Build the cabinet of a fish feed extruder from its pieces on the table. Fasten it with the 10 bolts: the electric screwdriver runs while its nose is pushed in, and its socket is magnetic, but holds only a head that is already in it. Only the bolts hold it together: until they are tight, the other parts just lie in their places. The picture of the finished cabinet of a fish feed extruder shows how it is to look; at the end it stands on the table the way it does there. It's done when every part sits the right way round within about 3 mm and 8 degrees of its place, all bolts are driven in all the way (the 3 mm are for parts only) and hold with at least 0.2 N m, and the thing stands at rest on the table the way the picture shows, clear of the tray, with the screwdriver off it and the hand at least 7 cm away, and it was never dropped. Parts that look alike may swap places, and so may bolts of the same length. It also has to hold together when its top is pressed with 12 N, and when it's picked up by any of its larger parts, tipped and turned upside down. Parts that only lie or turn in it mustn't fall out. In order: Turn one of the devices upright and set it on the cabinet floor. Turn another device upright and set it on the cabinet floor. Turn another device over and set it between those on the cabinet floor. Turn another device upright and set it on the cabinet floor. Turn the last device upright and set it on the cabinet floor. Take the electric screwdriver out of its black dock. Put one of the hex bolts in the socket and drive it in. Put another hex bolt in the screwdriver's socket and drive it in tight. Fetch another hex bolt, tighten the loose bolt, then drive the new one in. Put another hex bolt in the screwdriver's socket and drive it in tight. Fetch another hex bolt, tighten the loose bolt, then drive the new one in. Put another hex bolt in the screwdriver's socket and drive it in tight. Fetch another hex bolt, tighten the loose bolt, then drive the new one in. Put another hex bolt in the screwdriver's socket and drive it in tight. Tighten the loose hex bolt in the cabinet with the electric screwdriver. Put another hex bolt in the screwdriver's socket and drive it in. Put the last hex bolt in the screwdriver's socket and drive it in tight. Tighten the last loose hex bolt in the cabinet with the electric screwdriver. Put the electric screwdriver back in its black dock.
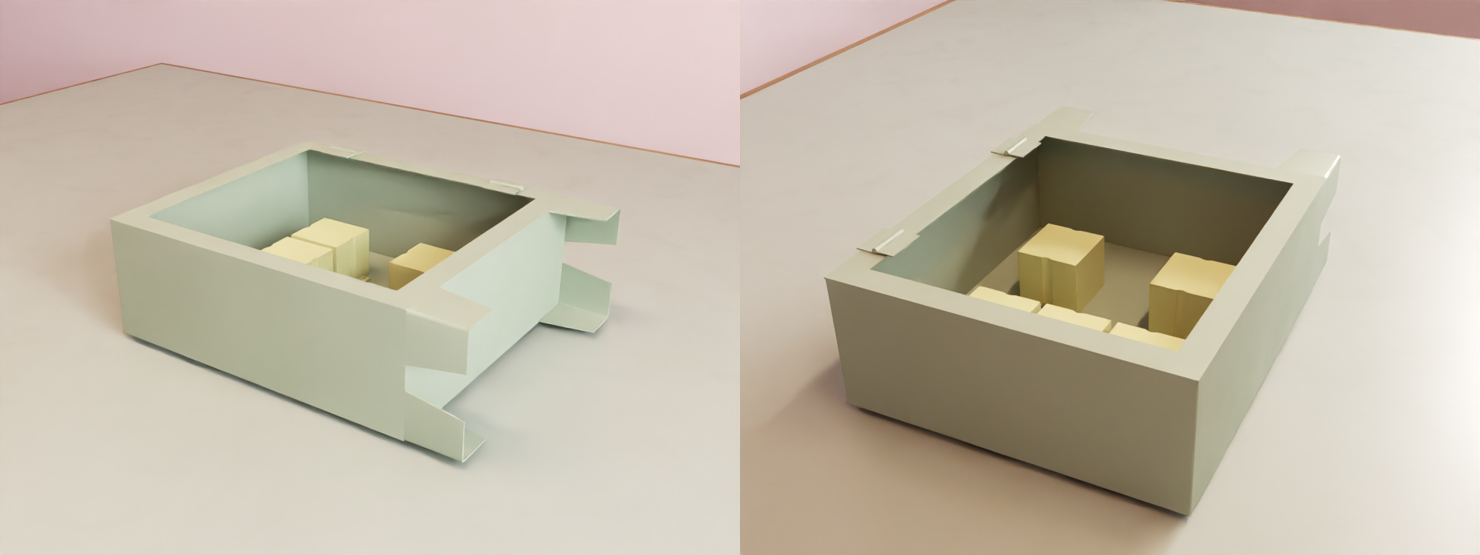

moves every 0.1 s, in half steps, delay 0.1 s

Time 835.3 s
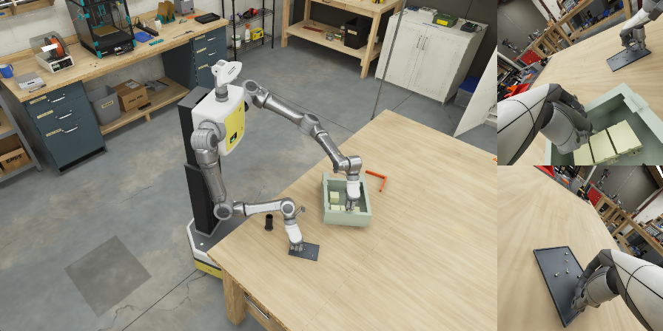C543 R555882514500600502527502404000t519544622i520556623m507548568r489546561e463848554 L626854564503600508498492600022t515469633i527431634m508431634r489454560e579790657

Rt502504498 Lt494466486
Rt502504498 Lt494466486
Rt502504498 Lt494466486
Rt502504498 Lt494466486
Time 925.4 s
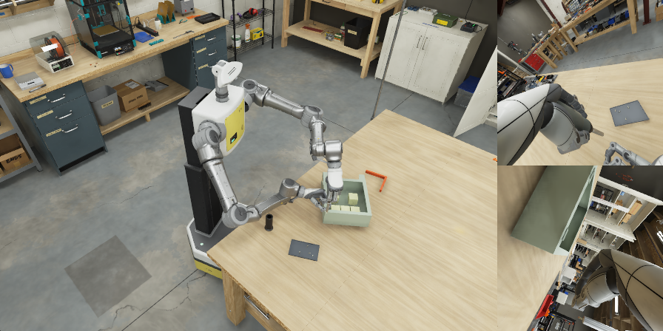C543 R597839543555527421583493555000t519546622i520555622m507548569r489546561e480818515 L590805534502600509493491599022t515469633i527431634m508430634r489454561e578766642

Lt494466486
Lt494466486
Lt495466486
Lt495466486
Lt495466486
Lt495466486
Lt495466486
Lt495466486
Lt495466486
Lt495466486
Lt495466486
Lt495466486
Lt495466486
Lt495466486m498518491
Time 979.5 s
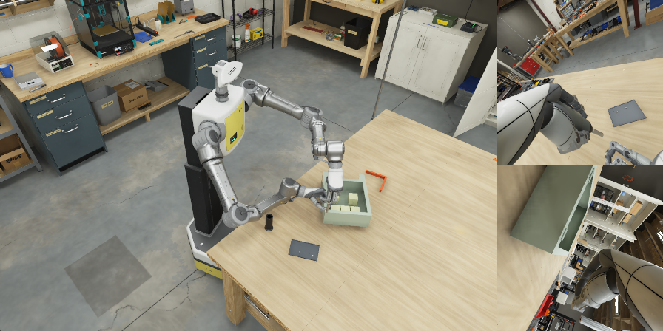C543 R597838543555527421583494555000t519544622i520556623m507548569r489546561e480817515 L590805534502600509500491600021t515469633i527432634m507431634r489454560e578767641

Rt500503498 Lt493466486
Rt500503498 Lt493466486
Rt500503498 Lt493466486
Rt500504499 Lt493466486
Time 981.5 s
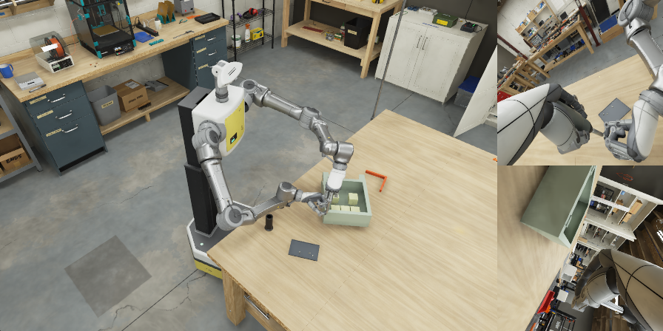C543 R592836534555527421583494555000t519545622i520556623m507548569r489546561e474813509 L590805535506600507540491591021t515469633i527432634m507431634r489454560e575765636

Rt500503498 Lt493466486
Rt500504499 Lt493466486
Rt500504499 Lt493466486
Rt500504499 Lt493466486
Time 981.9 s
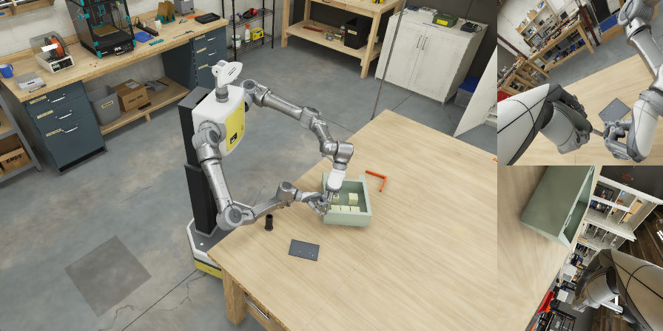C543 R592836534555527421583494555000t519544622i520556623m507548569r489546561e474813509 L590805535506600508540491591021t515469633i527432634m507431634r489454560e575765636

Rt500503498 Lt493466486
Rt500503498 Lt493466486
Rt500503498 Lt493466485
Rt500504499 Lt493466485
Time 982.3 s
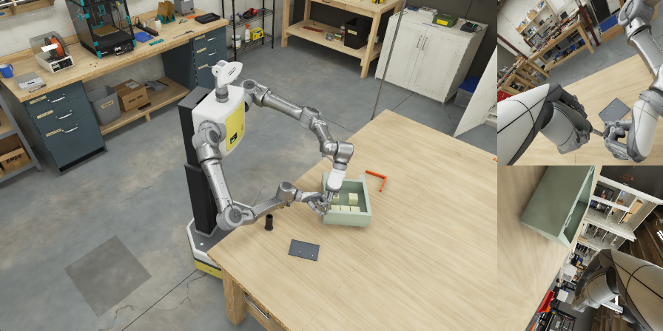C543 R592836534554527421583494555000t519544622i520556622m507548569r489546561e474813509 L590805535506600508539491591021t515469633i527432634m507431634r489454560e575765636

Rt500504499 Lt493466486
Rt500504499 Lt493466486
Rt500504498 Lt493466486
Rt500503498 Lt493466485
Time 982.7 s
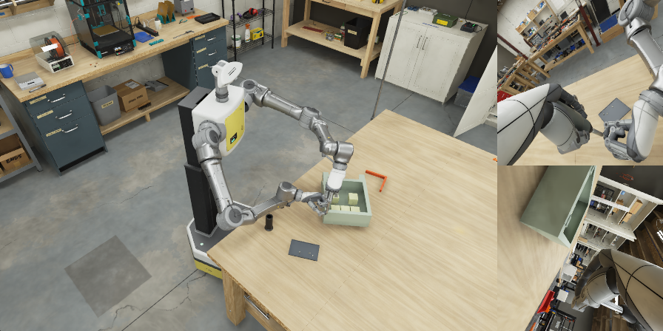C543 R592836534554527421583494555000t519545622i520556623m507548569r489546561e474813509 L590805535506600508539491591021t515469633i527432634m507431634r489454560e575765636

Rt500503498 Lt493466485
Rt500504499 Lt493466486
Rt500504499 Lt493466486
Rt500504499 Lt493466485
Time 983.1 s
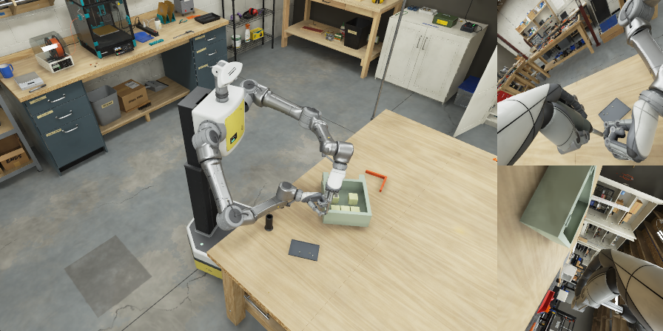C543 R592836534555527421583494555000t519544622i520556623m507548569r489546561e474813509 L590805535506600508539491591021t515469633i527432634m507431634r489454560e575765636

Rt500503498 Lt493466485
Rt500503498 Lt493466486
Rt500503498 Lt493466486
Rt500504499 Lt493466485
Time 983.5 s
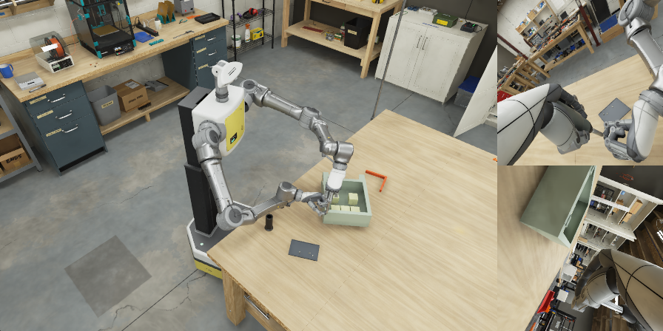C543 R592836534555527421583494555000t519544622i520556622m507548569r489546561e474813509 L590805535506600508539491591021t515469633i527432634m507431634r489454560e575765636

Rt500504499 Lt493466485
Rt500504499 Lt493466486
Rt500504498 Lt493466486
R500494502t500503498 Lt493466485
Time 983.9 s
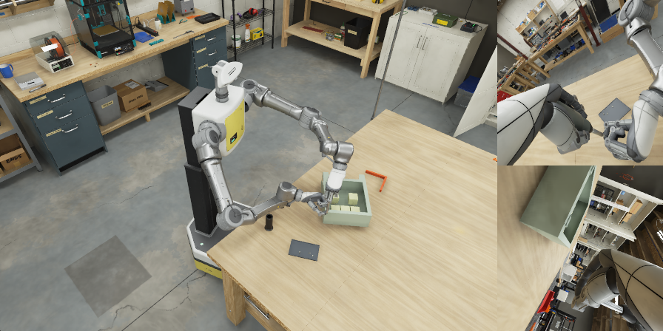C543 R592836534554527421583494555000t519545622i520556623m507548569r489546561e474813509 L590805535506600508539491591021t515469633i527432634m507431634r489454560e575765636

R500492502t500503498 Lt493466485
R500490502t500504499 Lt493466485
R500492502t500504499 Lt493466486
R500494502t500504499 Lt493466486
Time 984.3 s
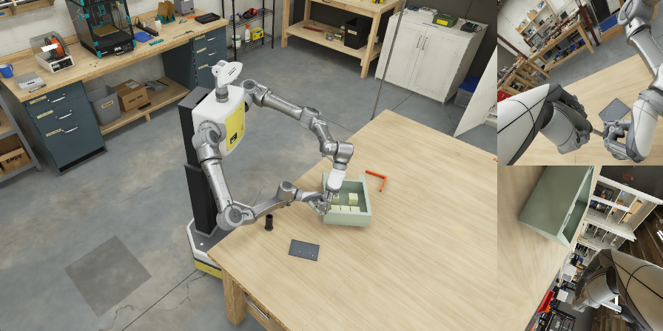C543 R593835534555527421583494555000t519544622i520556623m507548569r489546561e474812508 L590805535506600508539491591021t515469633i527432634m507431634r489454560e575765636

R498494504t500503498 Lt493466486
Rt500503498i501496498 Lt493466485i497513495
R496496504t500503498 Lt493466485
R496496502t500504498 Lt493466486
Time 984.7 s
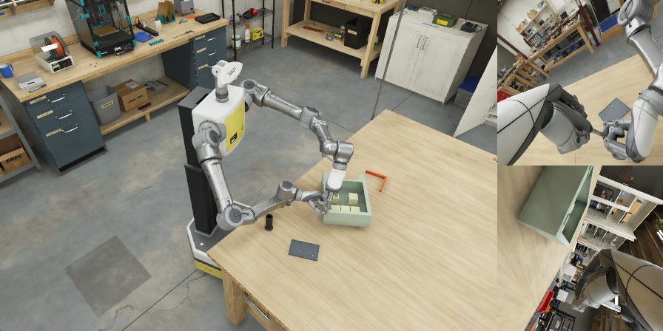C543 R593835534554527421583494555000t519544622i520556623m507548569r489546561e474812508 L590805535506600508539491591021t515469633i527432634m507431634r489454560e575764636

R496496500t500504499 Lt493466486
R498496498t500504499 Lt493466486
R502496500t500504498 L498496504498500500500t493466486
R502498504t500504498 Lt493466485
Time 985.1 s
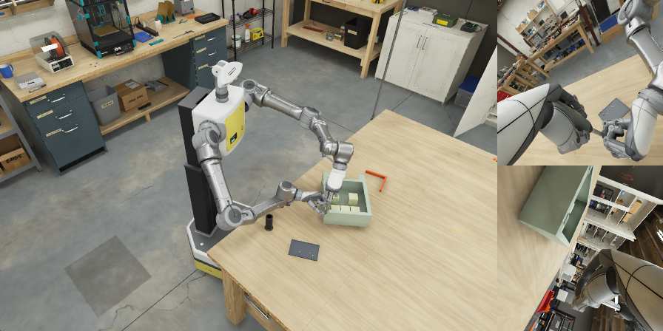C543 R592834534555527421583494555000t519544622i520556623m507548569r489546561e474812508 L590805535506600508539491591021t516469633i527432634m507431634r489454560e575764636

R502498508t500504498 Lt493466485
R498496508t500504499 Lt493466486
R496496506t500504499 Lt493466486
R494496504t500505498 Lt493466486
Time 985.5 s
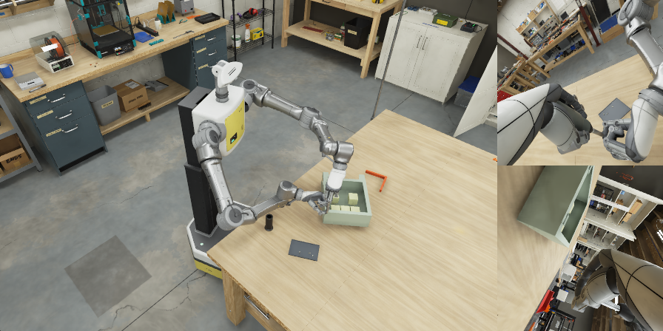C543 R593834534554527421583494555000t519544622i520556623m507548569r489546561e474812508 L590805535506600507539491591021t515469633i527432634m507431634r489454560e575765637

R496496500t500505498 Lt493466486
R498496498t500505498 Lt493466486
R502496500t500505498 Lt493466486
Rt500505498 Lt493466486
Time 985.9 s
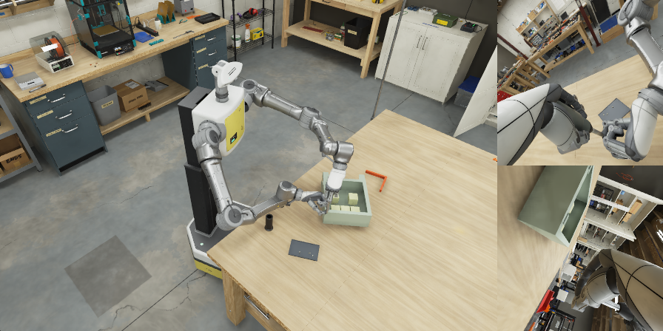C543 R592834534555527421583494555000t519544622i520556623m507548569r489546561e474812508 L590805535505600507539491591021t515469633i527432634m507431634r489454560e575765636

R502496506t500505498 Lt493466486
R500496508t500505498 Lt493466486
R496496506t500505498 Lt493466486
Rt500505498 Lt493466486
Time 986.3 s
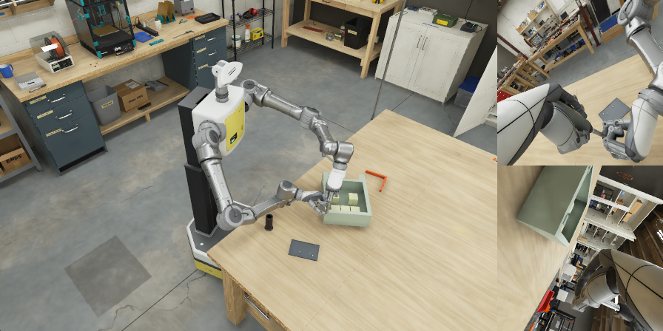C543 R593834534554527421583494555000t519544622i520556623m507548569r489546561e474812508 L590805535506600507539491591021t515469633i527432634m507431634r489454560e575765636

R496496502t500505498 Lt493466486
Rt500505498 Lt493466486
R498496502t500505498 Lt493466486
R500496504t500504498 Lt493466486
Lt493466486
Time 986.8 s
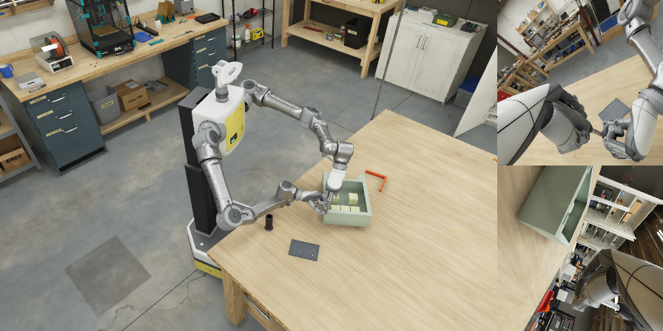C543 R592834534555527421583494555000t519544622i520556623m507548569r489546561e474812508 L590805535505600507539491591021t515469633i527432634m507431634r489454560e575765636

Lt493466486
Rt500505498 Lt493466486
R498500502t500505498 Lt493466486
R498506502t500505498 Lt493466486
R498514502t500505498 Lt493466485
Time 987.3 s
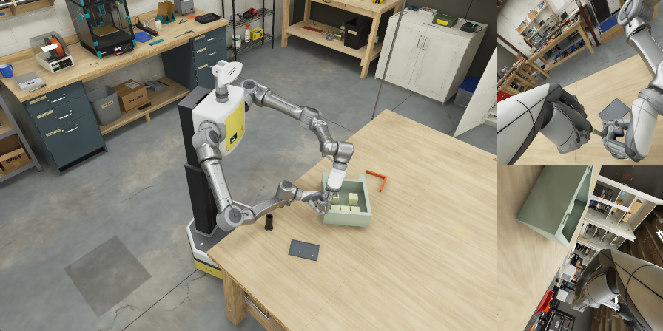C543 R592834534555527421583494555000t519544622i520556623m507548569r489546561e474812508 L590805535505600507539491591021t515469633i527432634m507431634r489454560e575765636

R498518502t500505498 Lt493466485m499517491
R498516504t500505498 Lt493466486
R500508504t500504499 Lt493466486
Lt493466486
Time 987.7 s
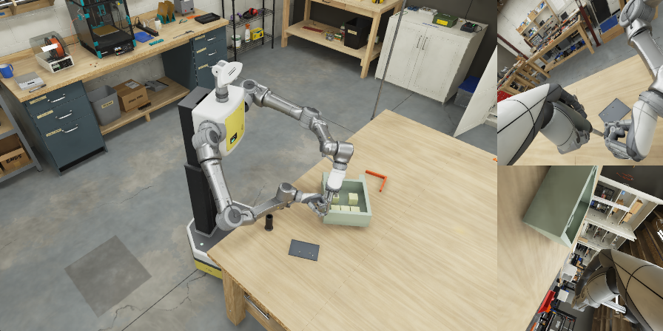C543 R592838534554527421583494555000t519545622i520556623m507548569r489546561e473814509 L590805535505600507539491591021t515469633i527432634m507431634r489454560e575765636

R498496504 Lt493466486
Ri500496499 Lt493466486
R498496502 Lt493466486
Rt500504498 Lt493466486
Ri501496498 Lt493466486
